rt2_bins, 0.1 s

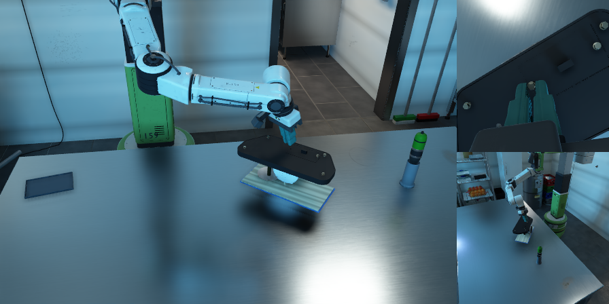R 679 453 173, -17 30 -94, 88 48 0, 8. Base. Camera 1736 107 844, -83 12 -55, 14 99 0

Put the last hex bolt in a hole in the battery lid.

0 128 128 126 128 128 128 239 128 128 128
